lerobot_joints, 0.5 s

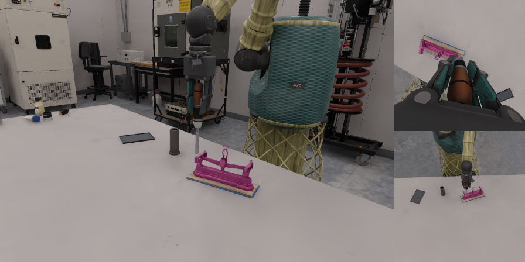R joints 149 -14 -24 117 -146 43 149, 640 -330 255, 0 0 -100, -17 -99 0, 28. Torso joints 606. Camera 1378 -160 429, -92 -22 -32, -24 97 3
{"j1.pos": 149.2, "j2.pos": -13.6, "j3.pos": -23.5, "j4.pos": 116.9, "j5.pos": -145.8, "j6.pos": 43.4, "j7.pos": 148.8, "grip.pos": 25, "t1.pos": 605.6}

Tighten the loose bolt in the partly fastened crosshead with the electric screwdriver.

{"j1.pos": 149.2, "j2.pos": -13.4, "j3.pos": -23.5, "j4.pos": 117.9, "j5.pos": -145.3, "j6.pos": 42.4, "j7.pos": 148.0, "grip.pos": 0, "t1.pos": 605.7}
